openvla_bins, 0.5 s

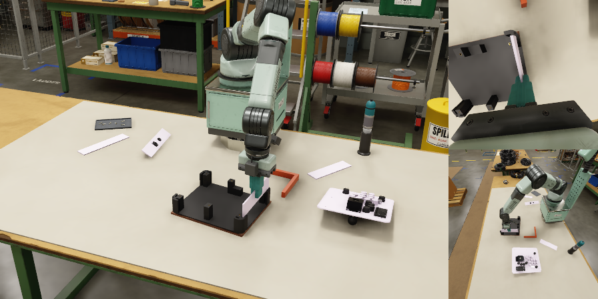R 92 121 1407, 1 88 48, 88 22 -43, 2. Camera 829, 0 -89 -45

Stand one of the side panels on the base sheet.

127 130 129 128 128 128 3
